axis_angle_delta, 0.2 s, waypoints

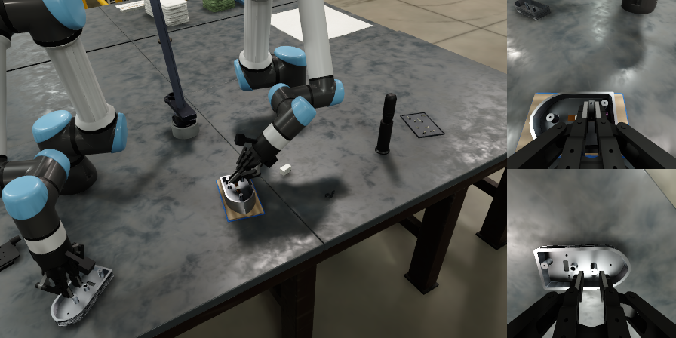R 546 -503 66, 0 0 -100, 64 -77 0, 23. L 398 9 60, -19 -72 -67, -97 26 0, 7. Camera 1306 -400 865, -70 36 -62, 49 87 -5

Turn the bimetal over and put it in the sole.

right position: 0.0 0.0 0.0
left position: 0.0 -0.1 -0.3; gripper: 0.0
